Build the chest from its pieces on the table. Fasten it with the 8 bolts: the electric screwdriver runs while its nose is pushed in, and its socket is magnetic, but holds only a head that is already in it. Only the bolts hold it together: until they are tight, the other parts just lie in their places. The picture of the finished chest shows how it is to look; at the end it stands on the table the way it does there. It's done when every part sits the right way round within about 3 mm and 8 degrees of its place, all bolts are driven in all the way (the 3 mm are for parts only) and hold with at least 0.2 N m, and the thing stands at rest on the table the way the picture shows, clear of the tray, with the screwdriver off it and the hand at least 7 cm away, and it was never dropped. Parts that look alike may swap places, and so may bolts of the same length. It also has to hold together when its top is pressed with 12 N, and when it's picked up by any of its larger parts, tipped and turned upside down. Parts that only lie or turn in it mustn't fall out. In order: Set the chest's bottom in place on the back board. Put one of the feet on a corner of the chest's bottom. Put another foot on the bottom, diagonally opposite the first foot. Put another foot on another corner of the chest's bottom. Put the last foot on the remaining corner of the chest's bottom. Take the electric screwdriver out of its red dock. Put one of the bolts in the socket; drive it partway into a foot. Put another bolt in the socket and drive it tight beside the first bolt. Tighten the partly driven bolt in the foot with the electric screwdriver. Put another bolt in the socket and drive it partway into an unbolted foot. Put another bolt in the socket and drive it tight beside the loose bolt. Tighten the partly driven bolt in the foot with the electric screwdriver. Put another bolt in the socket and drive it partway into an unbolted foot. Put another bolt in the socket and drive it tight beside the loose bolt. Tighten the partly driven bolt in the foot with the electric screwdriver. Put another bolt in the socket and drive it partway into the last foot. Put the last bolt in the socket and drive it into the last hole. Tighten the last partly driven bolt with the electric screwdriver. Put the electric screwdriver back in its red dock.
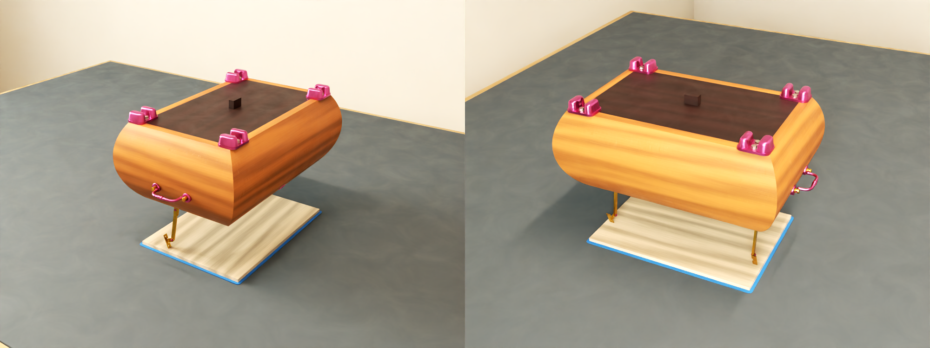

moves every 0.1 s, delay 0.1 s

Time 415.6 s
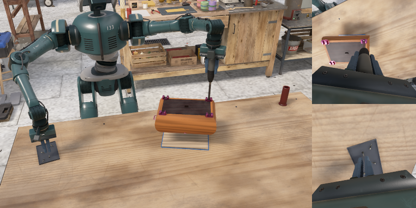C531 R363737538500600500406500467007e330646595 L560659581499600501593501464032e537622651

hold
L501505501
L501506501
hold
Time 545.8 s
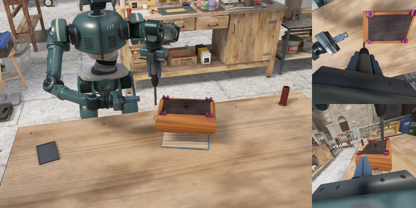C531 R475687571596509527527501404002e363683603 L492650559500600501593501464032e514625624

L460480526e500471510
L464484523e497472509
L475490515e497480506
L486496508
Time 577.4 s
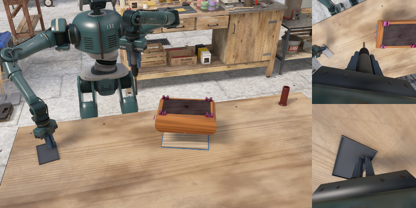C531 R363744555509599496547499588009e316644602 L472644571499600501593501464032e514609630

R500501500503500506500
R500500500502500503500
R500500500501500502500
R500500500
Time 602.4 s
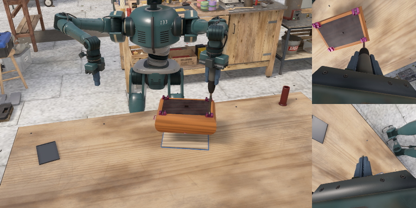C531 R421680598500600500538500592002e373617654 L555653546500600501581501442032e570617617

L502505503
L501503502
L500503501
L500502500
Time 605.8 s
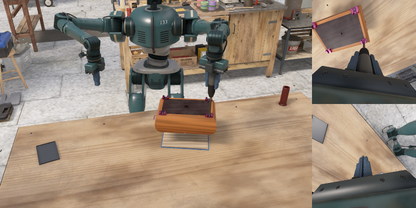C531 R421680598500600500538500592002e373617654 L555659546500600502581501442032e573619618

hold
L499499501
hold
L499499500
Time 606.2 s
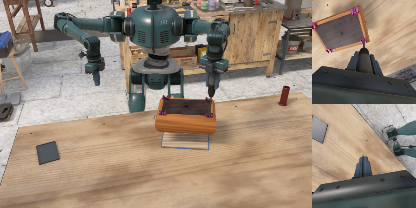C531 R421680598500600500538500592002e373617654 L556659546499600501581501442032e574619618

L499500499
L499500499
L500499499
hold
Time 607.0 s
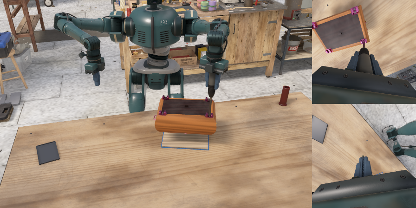C531 R421680598500600500538500592002e373617654 L555659546499600502581502442032e573619618

L500500501
L499500500
hold
hold
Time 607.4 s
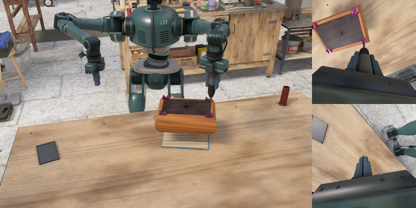C531 R421680598500600500538500592002e373617654 L555659546499600501581501442032e574619618

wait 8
L500501500
L500503500
L501505500
L501506500
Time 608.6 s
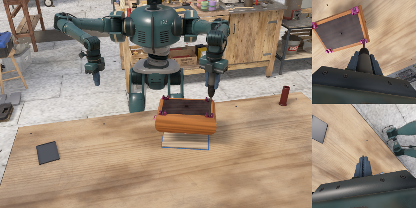C531 R421680598500600500538500592002e373617654 L555659546500600501581501442032e574619618

L501506500
hold
L501506500
L500507500
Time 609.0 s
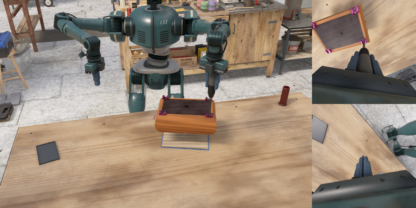C531 R421680598500600500538500592002e373617654 L555660546499600501581501442032e574619618

hold
hold
L501507499
hold
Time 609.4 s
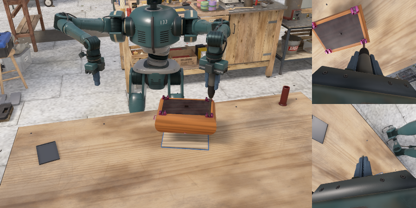C531 R421680598500600500538500592002e373617654 L555660546500600501581501442032e575620618

hold
L501508500
hold
hold
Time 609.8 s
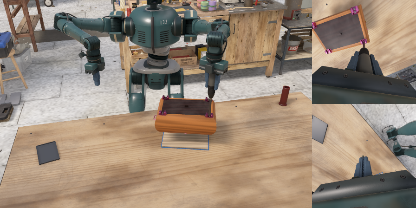C531 R421680598500600500538500592002e373617654 L555660546499600501581501442032e575620618

hold
hold
hold
hold
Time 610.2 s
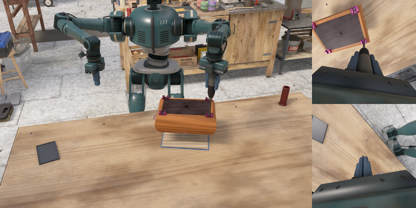C531 R421680598500600500538500592002e373617654 L555660546499600501581501442032e575620618

hold
Le498533493
hold
L502506499
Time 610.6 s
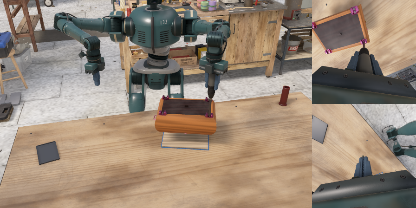C531 R421680598500600500538500592002e373617654 L555660546500600501581500441032e575622617

L503502499
L501497499
L500493499
L499489499
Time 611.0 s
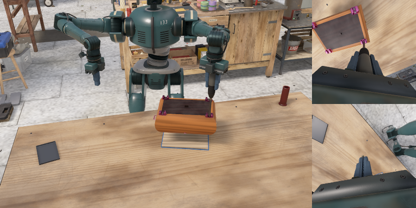C531 R421680598500600500538500592002e373617654 L556660546499600501581501442032e573627616

L498484499
L497485499
L498493499
hold
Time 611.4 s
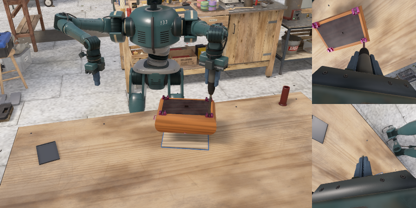C531 R421680598500600500538500592002e373617654 L555655546499600501581501442032e570624616

hold
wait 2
L500499500
hold
hold
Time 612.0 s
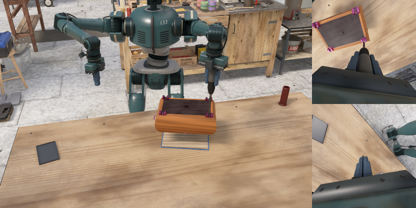C531 R421680598500600500538500592002e373617654 L555655545500600501581501442032e569623616

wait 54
R503500501500497499500 L498498504
R508501501500492496500 L494497511
R516502502499484493500 L489495521
R524503503498476490500 L483493530e528501510
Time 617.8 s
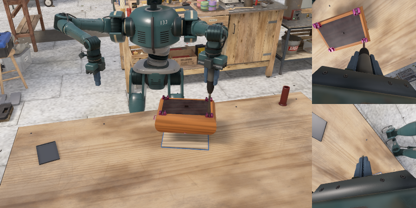C531 R423681598502600500533499594002e373618654 L554654547500600501581501442032e572624616

R531503505497470487500 L479491537e529493513
R534503506495467486500 L477490541e526486515
R535503506493466485500 L477489543e522480516
R535503506491466485500 L477490545e519477517
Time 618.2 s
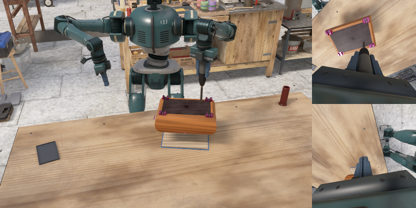C531 R435682600519598501493501600002e373621653 L545651561500600500581500442032e584622621

R535503506489466484500 L477490546e515478516
R535503506487466484500 L477490545
R534503506485468484500 L475489543
R534502506483469485500 L474489542
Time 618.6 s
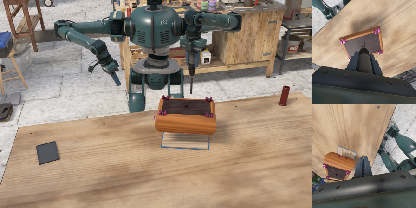C531 R449684602540592501448522583002e372627652 L536648580500600501581500442032e590615628

R534502506482469485500 L473490543e498489503
R534502506480470485500 L474489544
R534502506479472484500 L476490542
R535503506477473484500 L477490539
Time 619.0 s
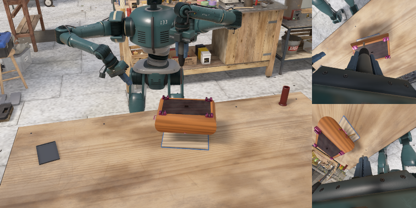C531 R463685605559581502427552544002e373634650 L525644598500600501581500442032e590611629

R535503506475474484500 L482493530
R534502506474475485500 L489498518
R533501506473477485500 L494501509
R534501506472479484500 L497502504
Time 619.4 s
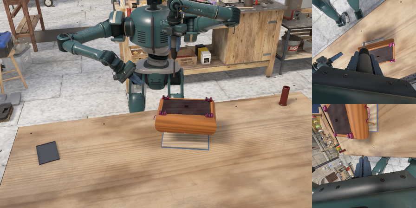C531 R478686607575566502434575493002e375644648 L518641611500600501581500442032e588608629

R533501506471480484500 L498501503
R532501505469482484500e512529495 L499500502
R532501505468484485500 Le500497501
R532501505467485485500
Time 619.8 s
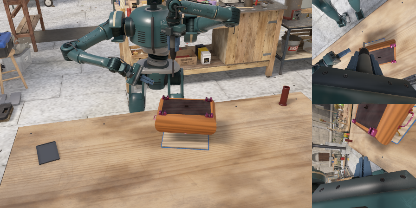C531 R492687609588548502461574445002e379656646 L517642612500600501581501442032e588608629

R532501505467487484500
R533502506466489484500
R532501506466492485500
R529500505468494486500
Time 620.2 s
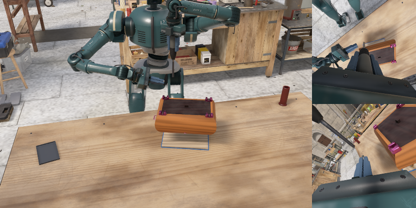C531 R506687611596527502490544411002e387672646 L517642612500600501581501442032e588607629

R523500504474495488500
R515500503482497492500
R509500502489499495500
R505500501494500497500
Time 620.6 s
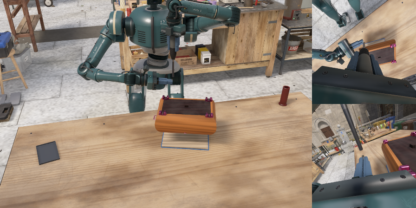C531 R516687613599511502501508400002e397687650 L517642612500600501581501442032e588607629

R503500501497500499500
R501500500
hold
hold
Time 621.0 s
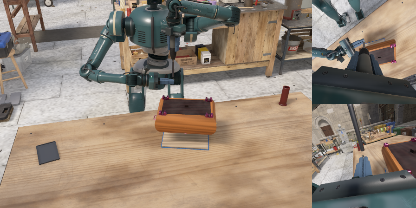C531 R518687613600509502502502400002e399689650 L517642612500600501581501442032e588607629

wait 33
L500500501
L500504502
L501509503
L502510503
L501507502
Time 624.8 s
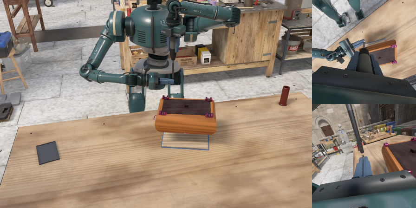C531 R518687613600509502502502400002e399689650 L517644613500600501581501442032e588608629

R500499500 L501505500
L500505500
R500498500499500499500 L500508500
L500510500
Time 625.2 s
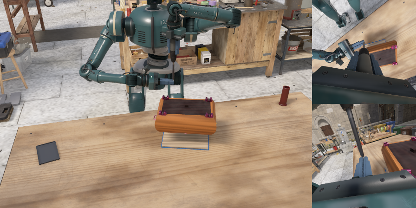C531 R518687613600509502502503400002e399688650 L517647613499600501581501442032e589609629

L500508500
L500506500
hold
hold
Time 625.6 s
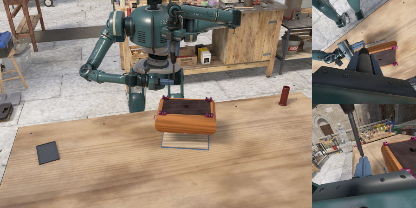C531 R518688613600510502501502400001e398688651 L517648613500600501582501442032e589610628

L500501500
L500497500
L500497500
hold
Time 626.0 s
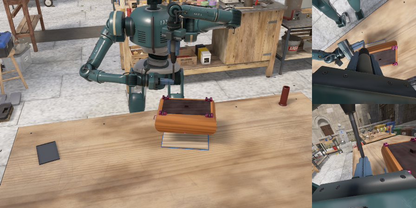C531 R518687613600509502501502400002e399689651 L517648613500600501582501442032e589610629

hold
L500501501
hold
hold
hold
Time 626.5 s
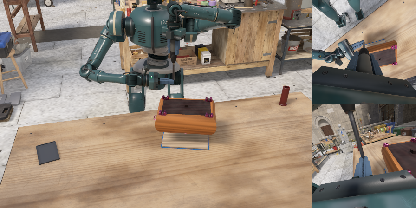C531 R518687613600508502502502400002e399689651 L517647613500600501581501442032e589610629

hold
hold
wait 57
R500500500500500500514 L500500500
R500500500500500500506 L500499501
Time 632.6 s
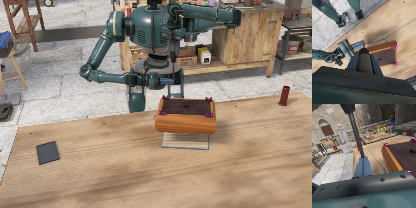C531 R518687613600509502502502400002e399689651 L517647613500600501581501442032e589610629

R500500500500499500505
R499500500
R495500500
R487499501
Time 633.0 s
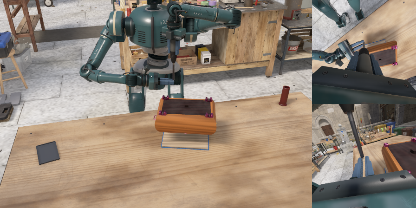C531 R518687613600509502502501400008e399689650 L517647614499600501581501442032e589610629

R477499501500500505500 L501497498
R465498501500500517500 L503493495
R457498500500500528500 L507490487
R451497498499500536500 L515492474
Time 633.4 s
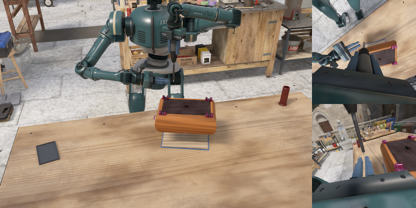C531 R509686613598519502502502400008e390681650 L518646613500600501581501442032e589609629

R447498496499500540500 L521496463e506505502
R445498496500500541500 L525499458
R443497497500500541500 L526499456e504497504
R442494496499500542500 L525499455
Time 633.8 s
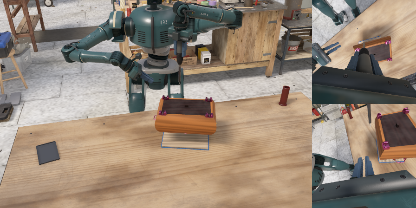C531 R487685612574567501501501400008e379654645 L526644599499600502581501442032e591611629

R442493496499500541500 L525499454e496499498
R444493497500500539500 L525501454
R452494498500500533500 L526500454
R467495499500499524500 L526500455
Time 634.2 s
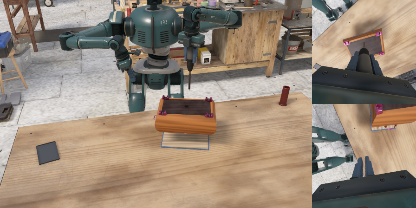C531 R463682610526597500500500400008e380637641 L537645580499600502581502442032e590611629

R480497499501499515500 L526501456
R490499499501499508500 L525502455e478500488
R495500500500500504500 L524505456
R497500500500500502500 L521510460
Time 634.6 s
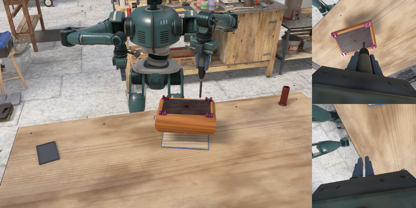C531 R453681609502600500500500400008e383632639 L548645561499600502581502442032e583613624

L516515469
L509515483
R500500501 L503512494
L500507499
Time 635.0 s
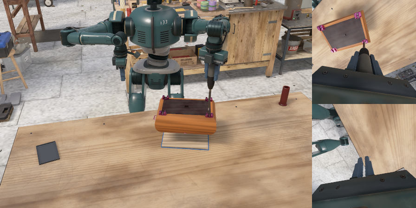C531 R452681609500600500500500400008e383632639 L555651549499600502582502442032e574616619

L500503499
hold
L499500500
hold
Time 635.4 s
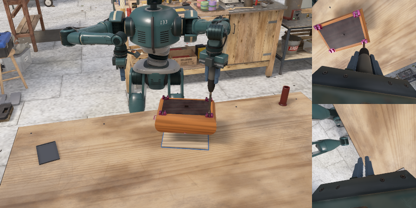C531 R452681609500600500500500400008e383632639 L555654548500600501581501442032e574617619

hold
hold
hold
hold
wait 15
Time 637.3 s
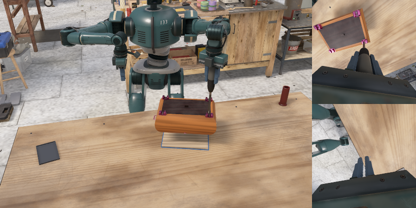C531 R452681609500600500500500400008e383632639 L555654548500600501581501442032e574617619

hold
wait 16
L501500501
L502502502
L502503502
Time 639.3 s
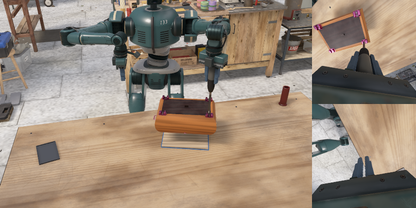C531 R452681609500600500500500400008e383632639 L555654548500600501581501442032e575617619

L502504502
L501504501
L500504501
hold
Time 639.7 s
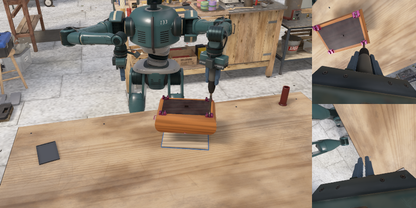C531 R452681609500600500500500400008e383632639 L556656549500600501581501442032e577618619

L500501500
L500501500
L500501501
hold
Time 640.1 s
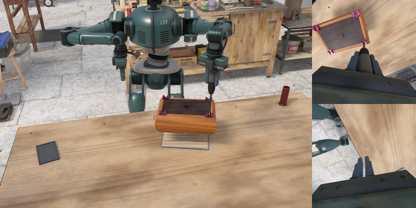C531 R452681609500600500500500400008e383632639 L556657549500600501581501442032e577619619

hold
hold
L500500500
L500501500
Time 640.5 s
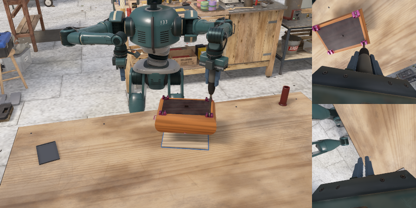C531 R452681609500600500500500400008e383632639 L556657549500600501581501442032e578619619

hold
L500501500
L500501500
L500501500
